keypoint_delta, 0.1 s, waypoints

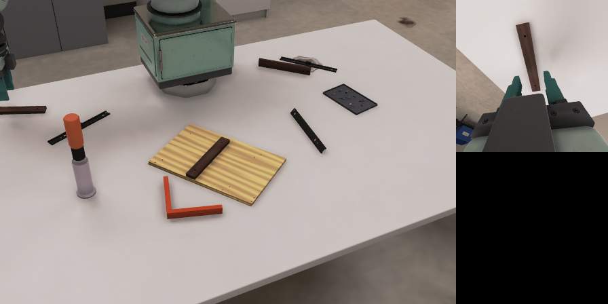R -630 810 1275, -1 100 0, 8 0 -100, 48. Camera 884, 1 63 78, 100 -2 0

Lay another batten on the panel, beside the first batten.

R505522500
